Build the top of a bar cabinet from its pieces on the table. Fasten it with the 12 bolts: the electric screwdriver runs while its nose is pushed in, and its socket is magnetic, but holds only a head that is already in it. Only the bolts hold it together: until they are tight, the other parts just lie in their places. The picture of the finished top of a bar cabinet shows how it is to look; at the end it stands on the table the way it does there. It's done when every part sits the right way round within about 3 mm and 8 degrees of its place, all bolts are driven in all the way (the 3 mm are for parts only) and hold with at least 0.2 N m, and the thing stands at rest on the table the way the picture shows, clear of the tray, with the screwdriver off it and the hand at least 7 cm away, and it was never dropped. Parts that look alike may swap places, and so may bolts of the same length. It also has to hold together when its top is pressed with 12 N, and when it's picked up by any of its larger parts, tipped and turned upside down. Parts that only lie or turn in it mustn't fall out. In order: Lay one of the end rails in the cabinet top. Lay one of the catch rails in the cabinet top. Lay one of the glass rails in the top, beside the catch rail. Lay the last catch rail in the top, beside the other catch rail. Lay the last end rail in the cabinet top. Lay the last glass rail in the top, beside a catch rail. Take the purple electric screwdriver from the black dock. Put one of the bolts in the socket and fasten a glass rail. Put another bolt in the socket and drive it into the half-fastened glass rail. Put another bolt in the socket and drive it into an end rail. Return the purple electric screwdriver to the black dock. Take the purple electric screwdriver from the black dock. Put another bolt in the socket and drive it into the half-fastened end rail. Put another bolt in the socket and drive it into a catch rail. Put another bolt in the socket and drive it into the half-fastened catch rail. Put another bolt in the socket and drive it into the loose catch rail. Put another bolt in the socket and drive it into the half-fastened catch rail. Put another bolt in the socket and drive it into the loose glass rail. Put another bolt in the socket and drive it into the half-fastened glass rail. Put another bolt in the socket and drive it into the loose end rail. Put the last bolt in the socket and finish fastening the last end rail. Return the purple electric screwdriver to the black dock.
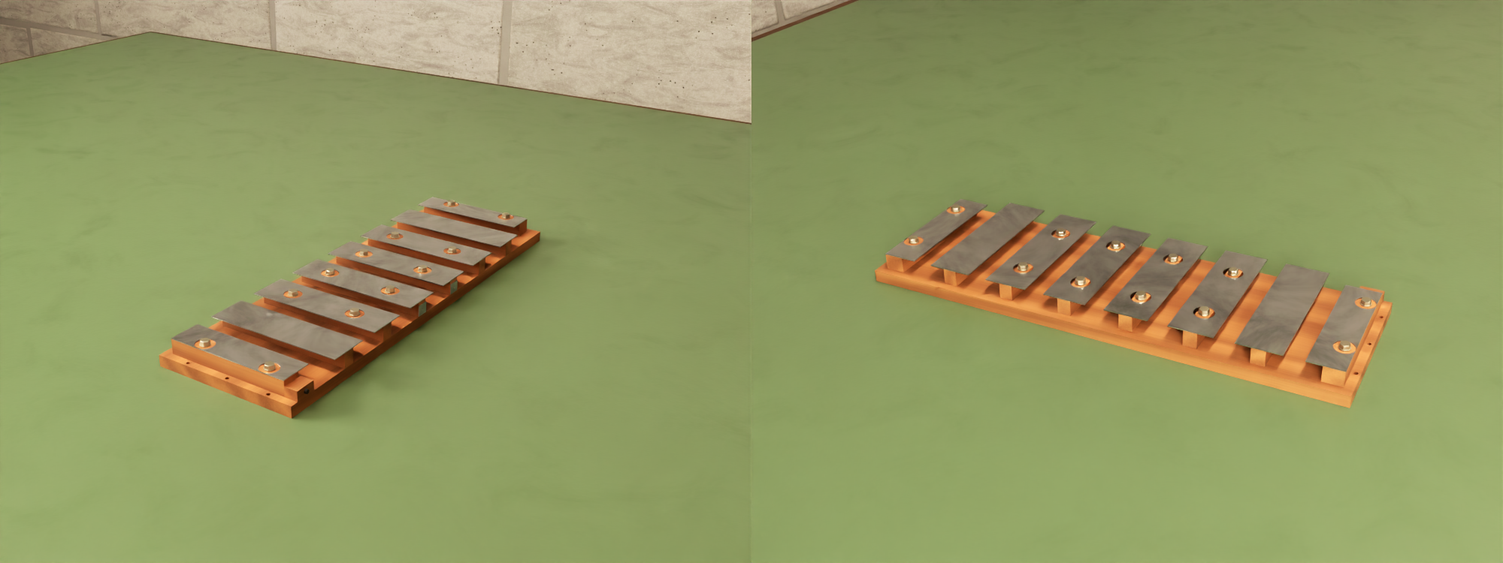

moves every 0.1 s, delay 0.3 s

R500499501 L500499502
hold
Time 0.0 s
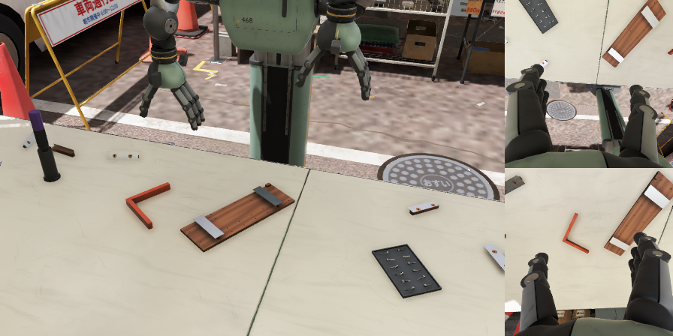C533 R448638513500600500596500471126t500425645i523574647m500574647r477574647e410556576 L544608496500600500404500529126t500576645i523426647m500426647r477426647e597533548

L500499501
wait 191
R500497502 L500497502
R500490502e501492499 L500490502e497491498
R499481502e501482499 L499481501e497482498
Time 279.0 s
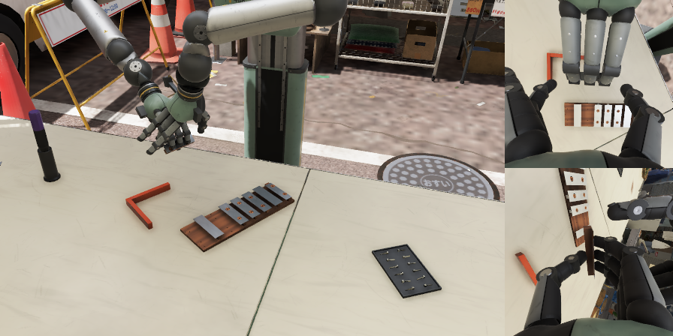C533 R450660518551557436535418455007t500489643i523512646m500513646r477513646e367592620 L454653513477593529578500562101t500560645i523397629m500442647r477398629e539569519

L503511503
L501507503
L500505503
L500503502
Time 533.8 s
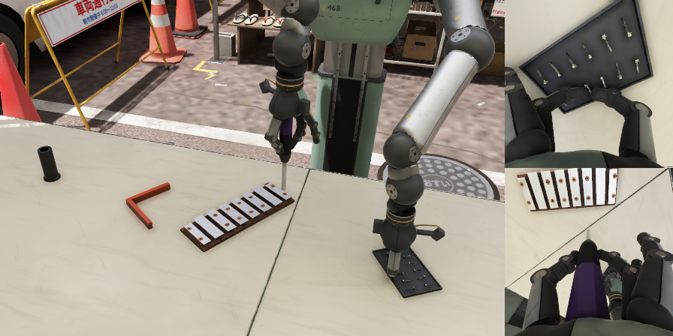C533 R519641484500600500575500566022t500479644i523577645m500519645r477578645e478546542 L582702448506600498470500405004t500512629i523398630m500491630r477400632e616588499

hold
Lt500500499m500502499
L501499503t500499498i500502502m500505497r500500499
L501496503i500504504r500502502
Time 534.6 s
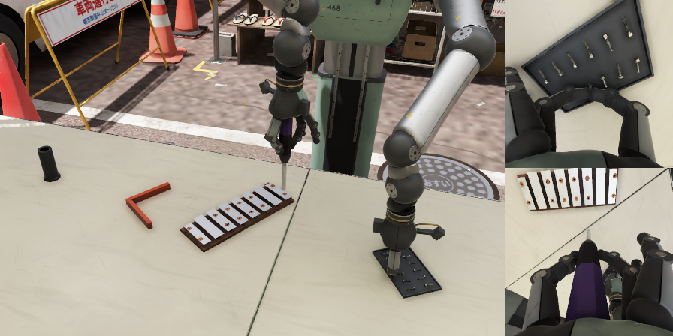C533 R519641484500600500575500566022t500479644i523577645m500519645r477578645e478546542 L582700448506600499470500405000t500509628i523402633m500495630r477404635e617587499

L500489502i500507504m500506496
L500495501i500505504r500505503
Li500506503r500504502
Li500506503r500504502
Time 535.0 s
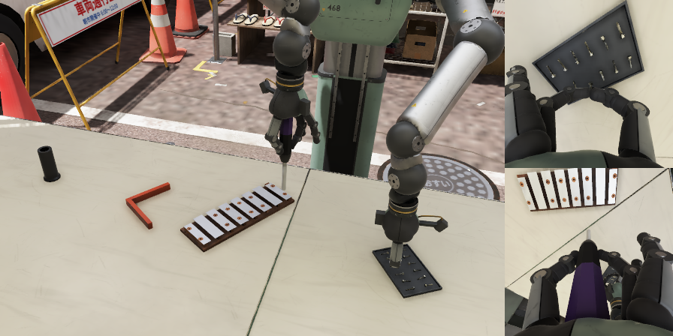C533 R519641484500600500575500566022t500479644i523577645m500519645r477578645e478546542 L582695448506600498470500405000t500509628i523410639m500495630r477410639e620582498

Li500504502r500505502
Li500504502r500505503
Li500505502r500505503
Li500504502r500505502
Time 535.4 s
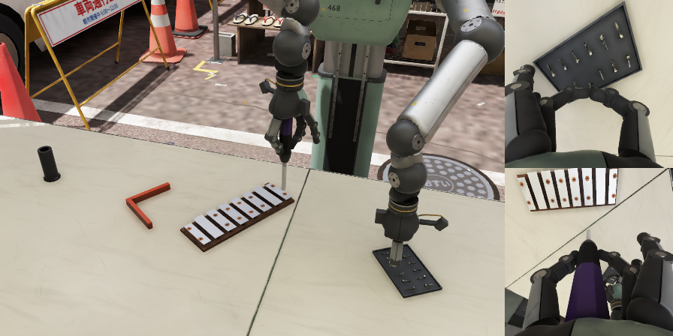C533 R519641484500600500575500566022t500479644i523577645m500519645r477578645e478546542 L582695448506600499470500405000t500509628i523417643m500495630r477416642e619582498

Li500503501r500502501
Lr500501500
Lr500501500
hold
hold
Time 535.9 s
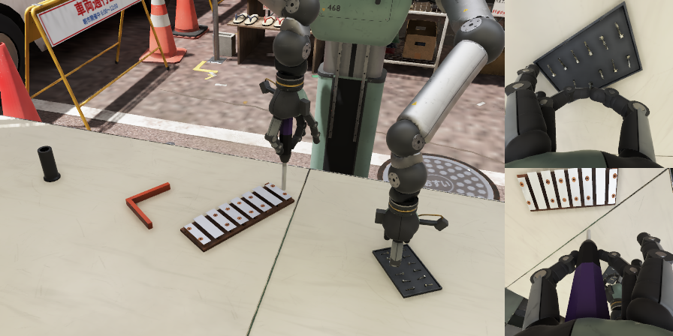C533 R519641484500600500575500566022t500479644i523577645m500519645r477578645e478546542 L582695448506600499470500405000t500509628i523422645m500495630r477423645e619583498

hold
hold
hold
hold
hold
hold
hold
hold
hold
hold
hold
hold
hold
hold
hold
hold
hold
hold
Lm500506497
hold
Lm500505497
hold
hold
Lt500497498
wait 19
L500498502
R502498501500499500500 L499495502499498501500
R503497500500498500500 L499491503499495503500
R505497500500496500500 L497489506500488506500
R508498499500494500500 L494488508501479510500
R510499498500493500500 L491490510502469515500
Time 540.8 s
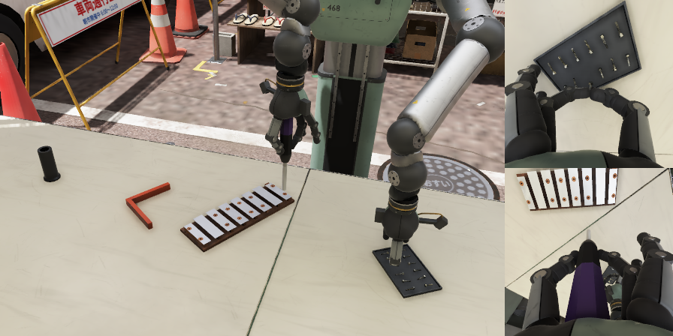C533 R519641484500600500574500567022t500479644i523577645m500519645r477578645e479546542 L581693448504600498473499404000t500509628i523422645m500495630r477423645e622581497

R510498497500492500500 L488492512505461519500
R510498497500491500500 L487494513509456522500
R511497497500491500500 L486496513512455523500
R510498497500491500500 L486497513517455523500e539526514
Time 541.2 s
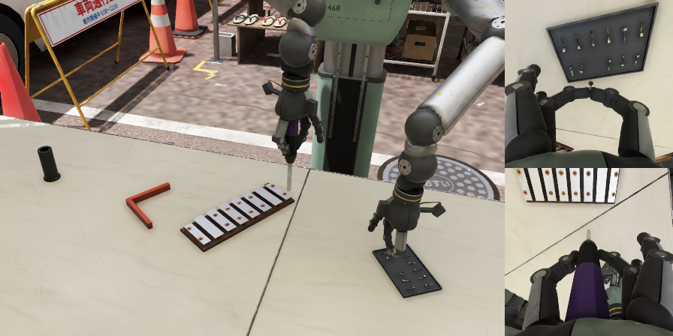C533 R523641482500600501567499574022t500479644i523577645m500519645r477578645e482545540 L577689452484599499518501402000t500509628i523422645m500495630r477423645e638583498

R509499497500492500500 L485497514520457523500
R508500498501492500500 L485496514524459523500
R509499499501491500500 L484496513527461523500
R510498498500491500500 L484497514531464523500
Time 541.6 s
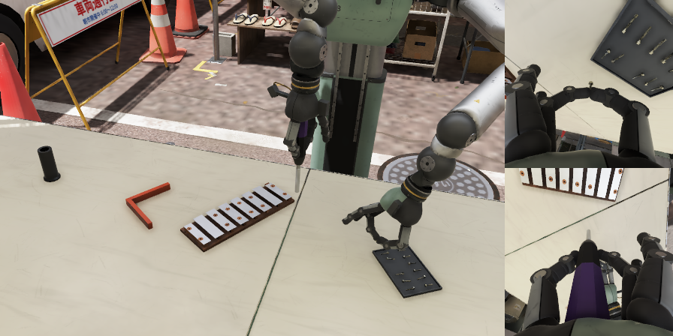C533 R528640480500600501556499583022t500479644i523577645m500519645r477578645e487545539 L570687457452588498569536438000t500509628i523422645m500495630r477422645e657594504

R510497497500492500500 L484498516533466523500
R509498498500494500500 L484498515536469523500
R509499498500496500500 L483498515538473523500
R508499497 L483498515541476523500
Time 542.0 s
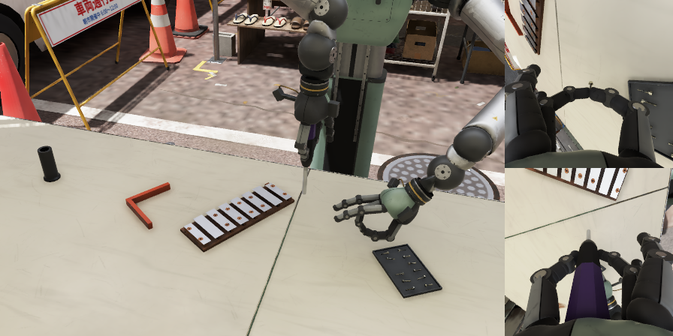C533 R532640479500600502545498589022t500479644i523577645m500519645r477578645e493545537 L562686462426567499567574505000t500509628i523422645m500495630r477422645e666608514

R508499498500499499500 L483499515543479523500e491533521
R509499498 L484499514544483522500
R510500499 L483499515545487522500
R510500499 L485499513542491521500
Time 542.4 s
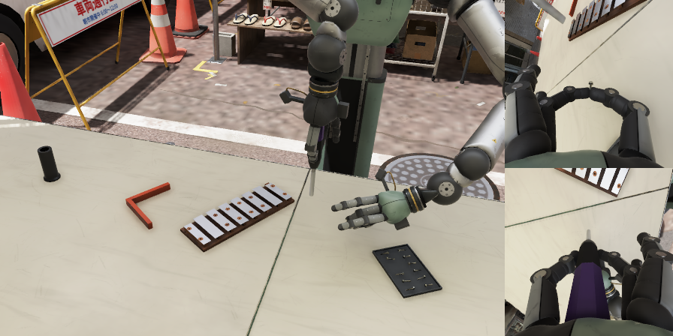C533 R536641477500600502541498591022t500479644i523577645m500519645r477578645e497546536 L555685468407538499526567570000t500509628i523422645m500496630r477422645e666623524

R509500499 L487499510535494517500
R509500499 L490498508526497513500
R509500499 L493498506517499508500
R509500498 L496499504508500504500
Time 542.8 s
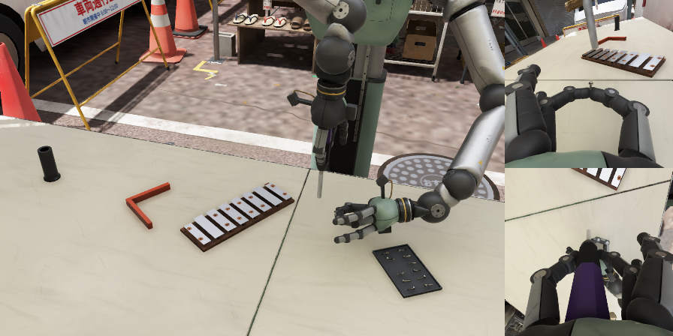C533 R541641476500600502541498591022t500479644i523577645m500519645r477578645e501547534 L548684473400508499500516599000t500509628i523422645m500496630r477422645e657635532

R509500498 Lm500504498
R507500498m500465480
R506501499 L499498501500500500500
R504502501
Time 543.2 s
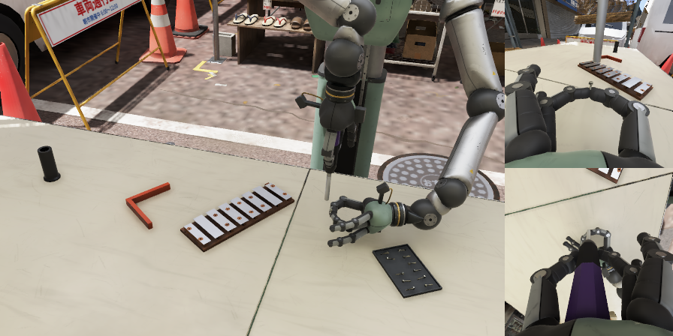C533 R545642475501600503541497591022t500479644i523577645m500519645r477578645e504548533 L547684474400500498498500600000t500509628i523422645m500496630r477422645e653638533

R502502501 L499499502
R500502501
R500502502
R500501502
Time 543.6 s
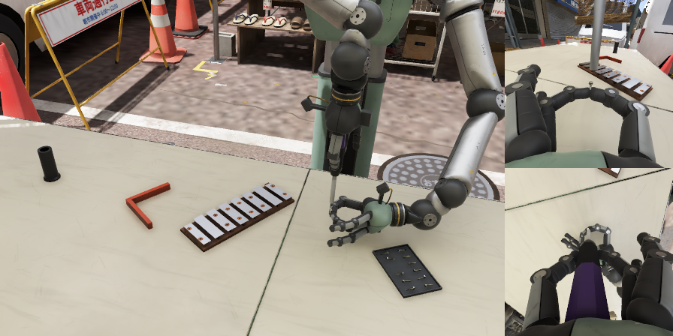C533 R547643474500600502541498591022t500479644i523577645m500519645r477578645e508549533 L547683474400499498498500600000t500509628i523422645m500496630r477422645e653638533

R499500502
Lt500496498
R499499502
hold
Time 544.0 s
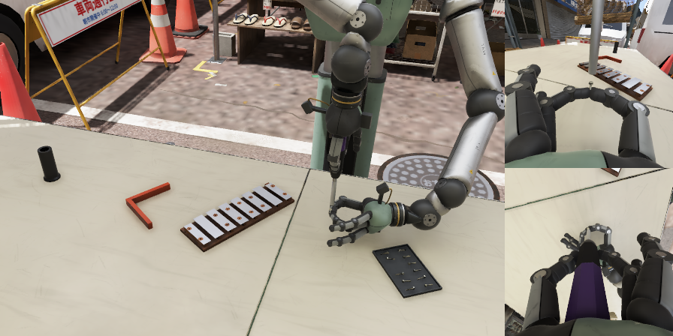C533 R548645474500600502541498591022t500479644i523577645m500519645r477578645e508550532 L546684474400499498498500600000t500509628i523422645m500496630r477422645e653638533

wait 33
Rt500523490
hold
hold
hold
hold
hold
hold
Lt500496497
hold
hold
Lm500504498
hold
hold
hold
hold
hold
R499499502500502501500
R499500502499504501500
R500501502499506500500
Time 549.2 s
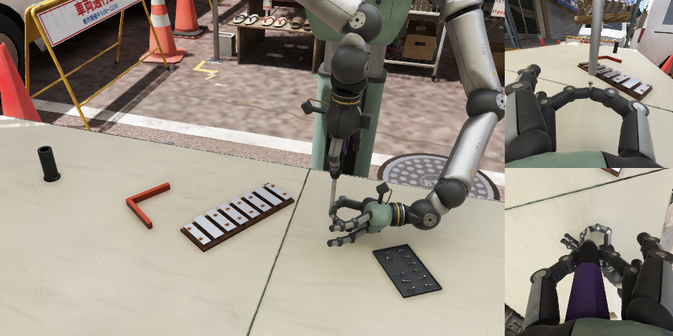C533 R547645474501600502541498591022t500479644i523577645m500518645r477578645e508550532 L546684474400499498498500600000t500509629i523422645m500495630r477422645e653638533

R499501502499507500500
R499501502500505500500 L500498501
R499500502500504500500
hold
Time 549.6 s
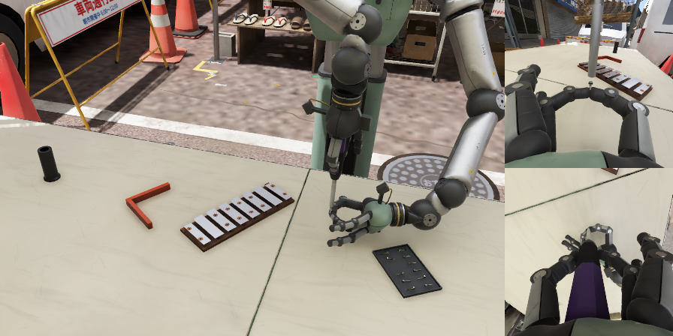C533 R547646474500600501548499587022t500479644i523577645m500518645r477578645e507551532 L547684474400499498498500600000t500509629i523422645m500495630r477422645e653638533

hold
hold
hold
hold
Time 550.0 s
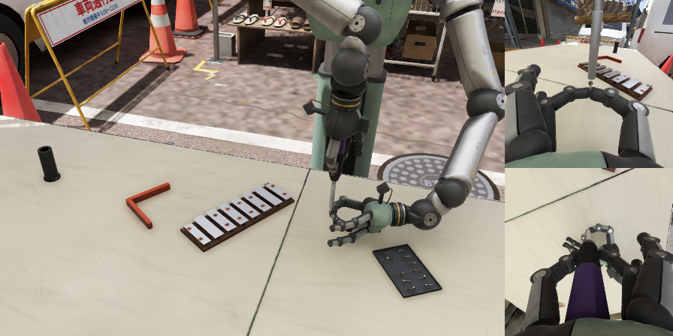C533 R547646474500600501551499586022t500479644i523577645m500518645r477578645e507552532 L547683474400499498498500600000t500509629i523422645m500495630r477422645e653638533

hold
hold
hold
hold
hold
hold
hold
hold
hold
hold
hold
hold
hold
hold
hold
Lm500503499
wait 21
Rm500464480
hold
hold
hold
hold
hold
hold
hold
hold
R500500502
R501501502
R501502502
R500503502
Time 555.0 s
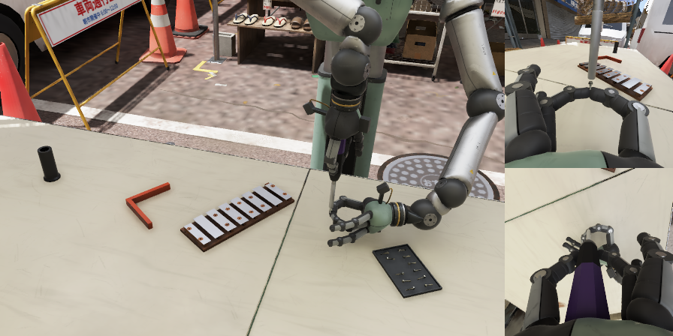C533 R547646474500600501551499586022t500479644i523577645m500518645r477578645e507552532 L547683474400499498498500600000t500509629i523422645m500495630r477422645e653638533

hold
hold
hold
hold
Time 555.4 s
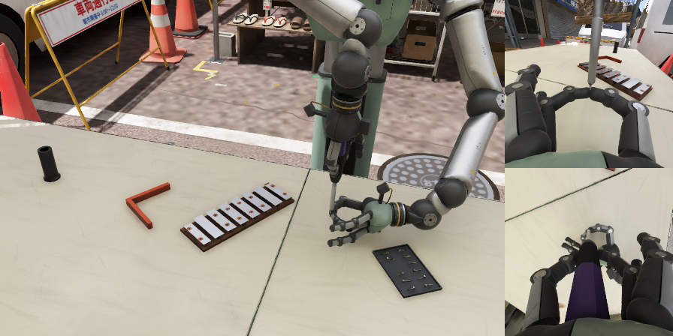C533 R548648474500600502551499586022t500479644i523577645m500518645r477578645e508553532 L547683474400500498498500600000t500509629i523422645m500495630r477422645e653638533

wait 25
R499497501
R500496501
R500496502
hold
hold
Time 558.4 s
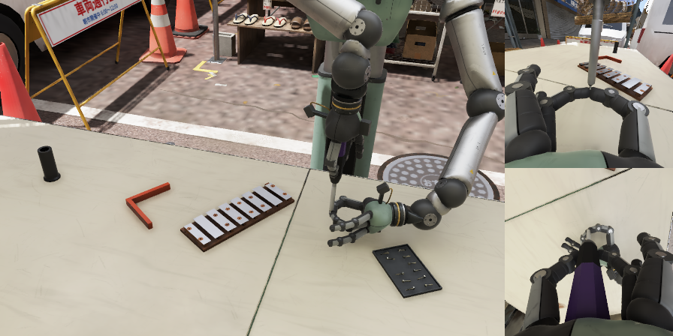C533 R548648474500600502551499586022t500479644i523577645m500518645r477578645e508553532 L547683474400499498498500600000t500509629i523422645m500495630r477422645e653638533

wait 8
R499497502
R499496502500502500500
R499496502500508500500
R499497502499513500500
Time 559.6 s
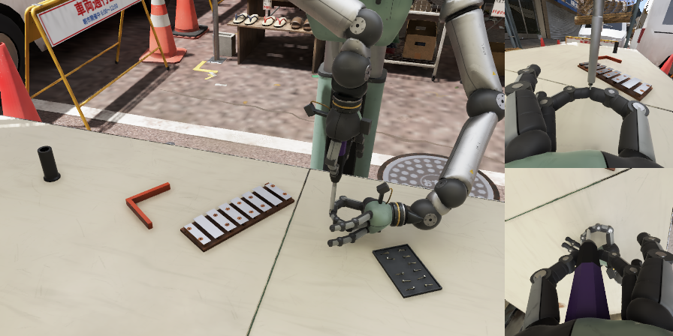C533 R548647474500600502551499586022t500479644i523577645m500518645r477578645e508552532 L547683474400499498498500600000t500509629i523422645m500495630r477422645e653638533

R499498501499513500500
R499498501500510500500
R499498501500506500500
hold
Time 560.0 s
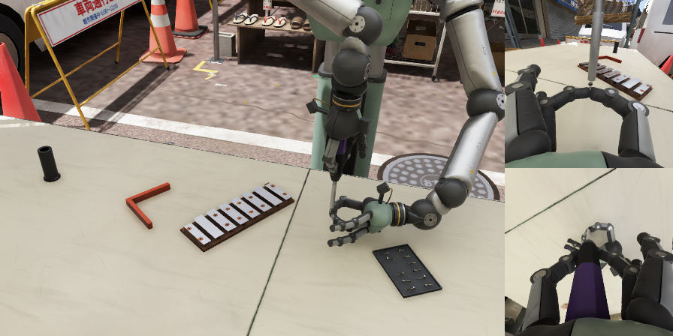C533 R548647474500600501564499577022t500479644i523577645m500518645r477578645e507553532 L547683474400499498498500600000t500509629i523422645m500495630r477422645e653638533

hold
hold
hold
hold
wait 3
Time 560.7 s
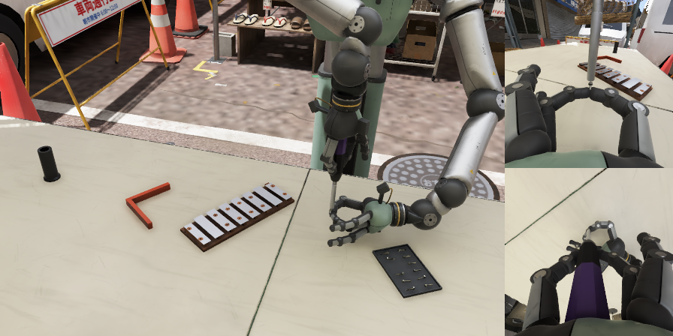C533 R548647474500600501568499573022t500479644i523577645m500518645r477578645e507554532 L547683474400499498498500600000t500509629i523422645m500495630r477422645e653638533

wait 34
Rm500464479
hold
hold
hold
hold
hold
hold
hold
hold
R499499502
R499501502
R499502502
R499502502
R499501502
R499500502
hold
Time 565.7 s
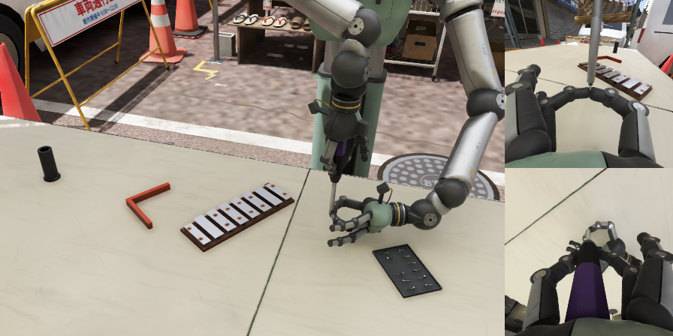C533 R548648474500600501568499573022t500479644i523577645m500518645r477578645e507554532 L547683474400499498498500600000t500509629i523422645m500495630r477422645e653638533

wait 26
R500498501
R500497501
R500496502
hold
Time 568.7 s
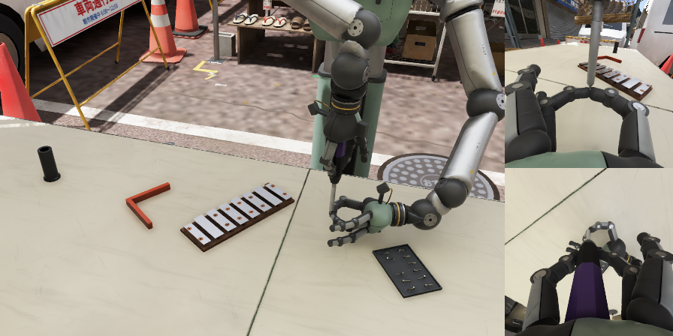C533 R548648474500600501568499573022t500479644i523577645m500518645r477578645e507555532 L547683474400499498498500600000t500509629i523422645m500495630r477422645e653638533

hold
hold
hold
hold
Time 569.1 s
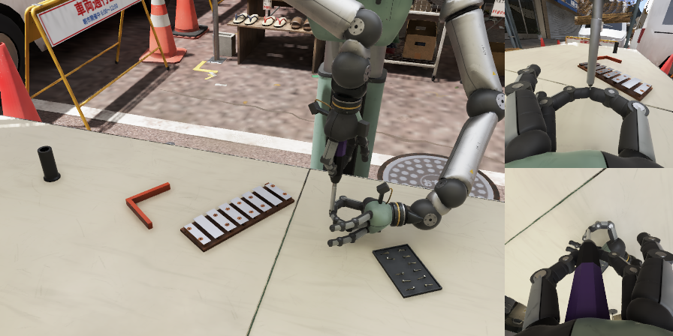C533 R548648474500600501568499573022t500479644i523577645m500518645r477578645e507554532 L547683474400499498498500600000t500509629i523422645m500495630r477422645e653638533

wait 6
R499497502
R499496501500505500500
R499496501500511500500e506497500
R500497502500512501500
R500497503500511501500e504497500
R500498502499507500500
hold
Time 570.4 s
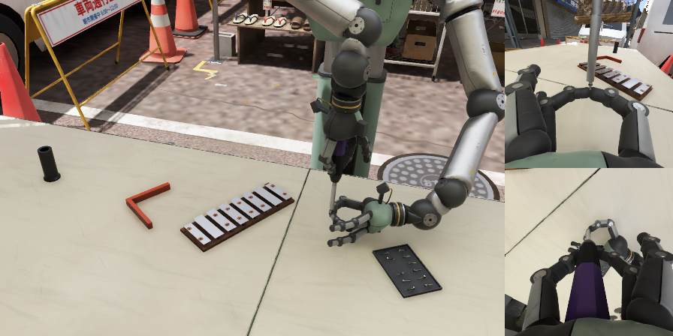C533 R548647473500600501575499566022t500479644i523577645m500518645r477578645e507553532 L547683474400500498498500600000t500509629i523422645m500495630r477422645e653638533

R499499502500501500500
hold
hold
hold
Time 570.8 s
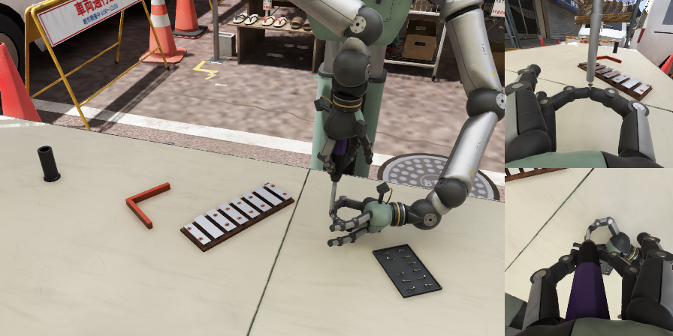C533 R548647474499600501581500559022t500479644i523577645m500518645r477578645e507552532 L547683474400499498498500600000t500509629i523422645m500495630r477422645e653637533

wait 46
R500499503
R500500503
R499502502
R499502502
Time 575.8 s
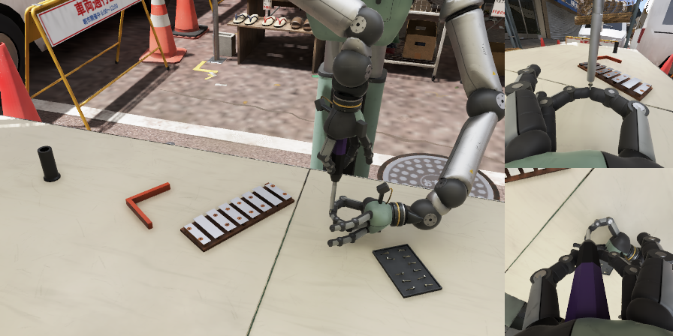C533 R548647474499600501581500559022t500479644i523577645m500518645r477578645e508553532 L547683474400499498498500600000t500509629i523422645m500495630r477422645e653637533

hold
hold
hold
hold
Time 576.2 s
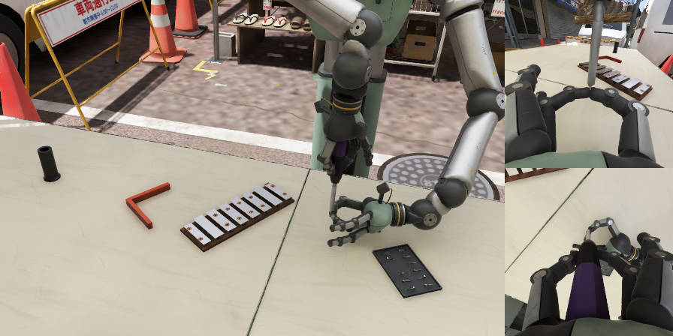C533 R548648474499600501581500559022t500479644i523577645m500518645r477578645e507553532 L547683474400499498498500600000t500509629i523422645m500495630r477422645e653637533

hold
hold
hold
hold
hold
hold
hold
hold
hold
hold
hold
hold
Lm500504498
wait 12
R499497502
hold
hold
hold
hold
hold
hold
hold
hold
hold
hold
hold
R499497502
hold
R499496501500503500500
R499496501500509500500
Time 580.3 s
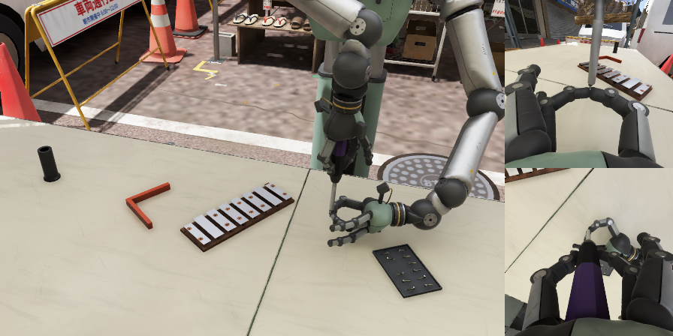C533 R548648474499600501581500559022t500479644i523577645m500518645r477578645e507553532 L547683474400499498498500600000t500509629i523422645m500495630r477422645e653637533

R499497502500512500500
R499498502500511500500e501501500
R498499501500508500500
hold
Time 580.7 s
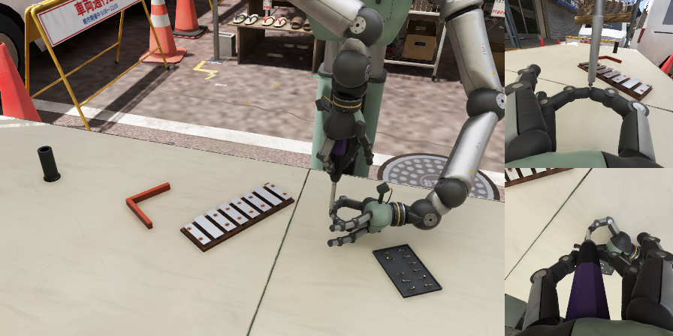C533 R548647474499600501586500552022t500479644i523577645m500518645r477578645e507553532 L547683474400499498498500600000t500509629i523422645m500495630r477422645e653637533

hold
hold
hold
hold
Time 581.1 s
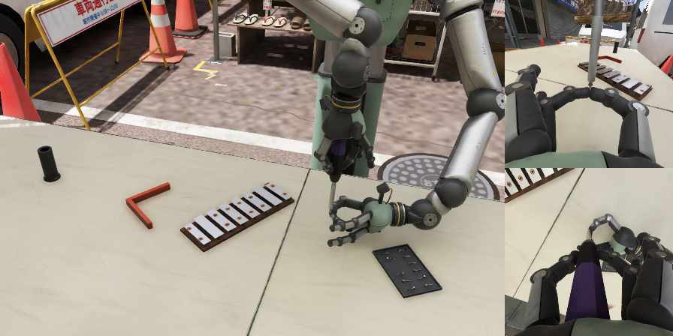C533 R547647474499600501590500543022t500479644i523577645m500518645r477578645e507553532 L547683474400499498498500600000t500509629i523422645m500495630r477422645e653637533

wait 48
R499500502499501500500
R498502502
R498503502
R498503501
hold
hold
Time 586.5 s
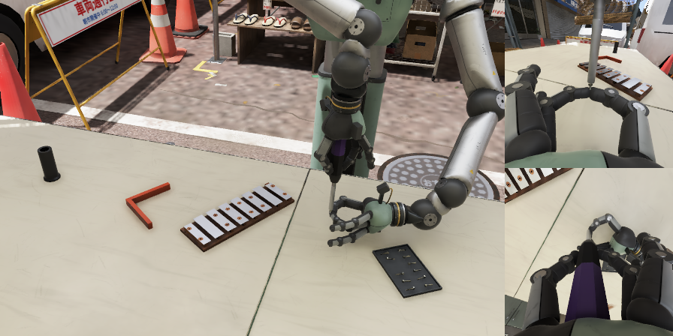C533 R547648474499600501590501543022t500479644i523577645m500518645r477578645e506554532 L547683474400500498498500600000t500509629i523422645m500495630r477422645e653637533

hold
hold
hold
hold
hold
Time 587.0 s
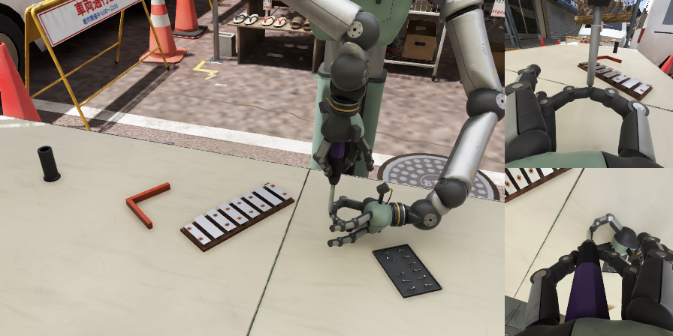C533 R547649474499600501590500543022t500479644i523577645m500518645r477578645e506555532 L547683474400499498498500600000t500509629i523422645m500495631r477422645e653637533

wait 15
Rt500522491
hold
hold
hold
hold
R499498502
R500497502
R500496502
Rt500523490
R499497502
hold
hold
hold
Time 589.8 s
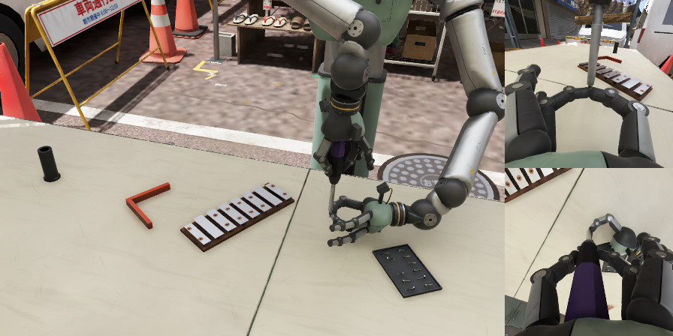C533 R547649474499600501590500543022t500479644i523577645m500518645r477578645e506554532 L547683474400499498498500600000t500509629i523422645m500495631r477422645e653637533

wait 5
R500497502
R500495502500501500500
R500495502500505500500
R501496501500509500500e504499500
R500498501500511500500
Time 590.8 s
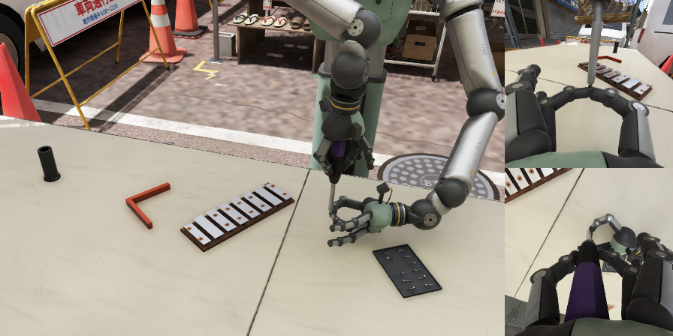C533 R547648474499600501591500542022t500479644i523577645m500518645r477578645e506554532 L547683474400499498498500600000t500509629i523422645m500495631r477422645e653637533

R500498502500510500500e505496500
R500499502500507500500
hold
Lt500497497
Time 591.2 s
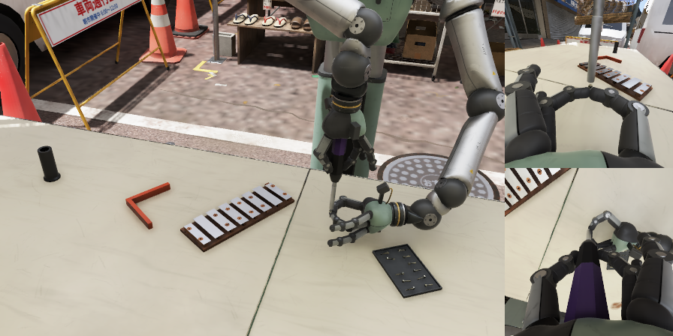C533 R548648474499600501596500528022t500479644i523577645m500518645r477578645e507553532 L547683474400500498498500600000t500509629i523422645m500495631r477422645e653637533

hold
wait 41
Lm500504497
hold
hold
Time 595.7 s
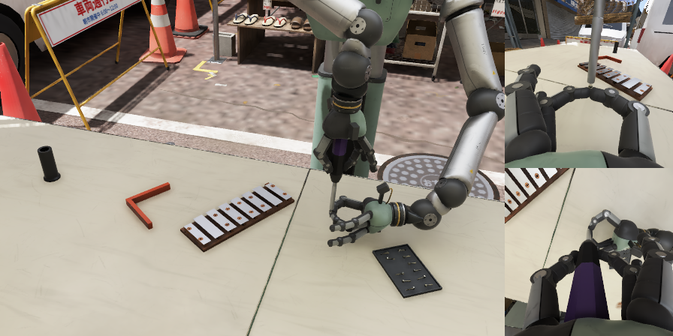C533 R548648474499600501597501526022t500479644i523577645m500518645r477578645e508552532 L547683474400499498498500600000t500509629i523422645m500495630r477422645e653637533

hold
Lt500497498
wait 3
R499500503
R499501503
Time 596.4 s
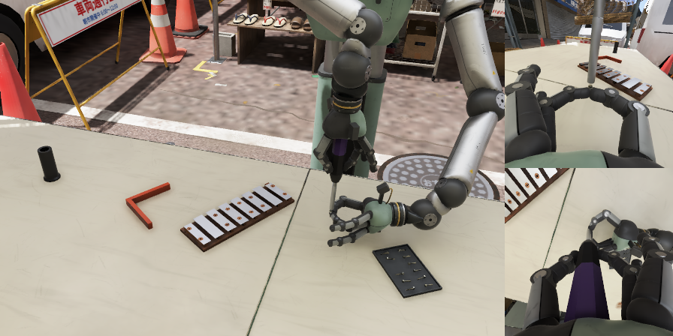C533 R548648474499600501597501526022t500479644i523577645m500518645r477578645e508552532 L547683474400499498498500600000t500509628i523422645m500495630r477422645e653637533

R499502503
R499503502
hold
hold
hold
